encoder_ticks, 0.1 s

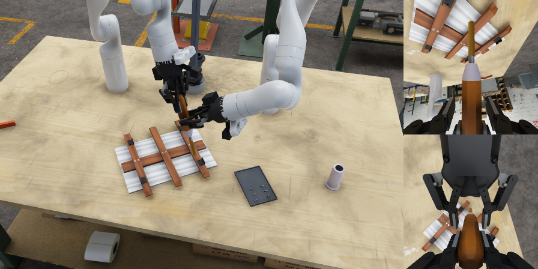R joints 34 21 -14 88 3 53 29, 436 64 290, 19 27 -94, 96 -23 13, 30. L joints -9 32 -8 106 -56 71 -37, 449 98 248, -14 -83 -54, 96 -24 13, 51. Camera 1254 307 1014, -69 -15 -71, -21 98 0
2437,2289,1884,3045,2085,2648,2382,30,1949,2411,1961,3250,1408,2861,1632,51

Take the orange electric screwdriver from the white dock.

2436,2288,1883,3045,2085,2647,2383,0,1921,2399,1976,3222,1437,2909,1610,51
